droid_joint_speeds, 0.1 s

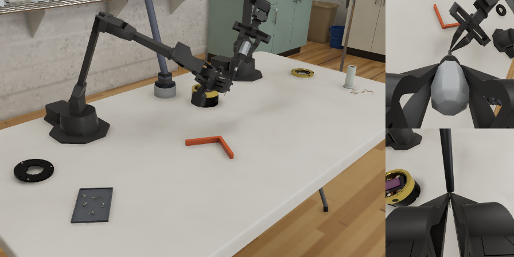R joints 44 20 95 58 43 94, 364 -16 130, -3 77 -64, 100 4 0, 2. L joints 43 7 83 26 65 -14, 358 83 252, 4 -58 -82, -79 -52 33, 33. Camera 1310 -1138 703, -63 63 -45, 70 71 2

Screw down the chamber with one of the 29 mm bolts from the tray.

[-0.01, 0.00, -0.01, -0.02, 0.01, 0.00, 1.00, 0.00, 0.00, 0.00, 0.00, 0.00, -0.10, 0.57]
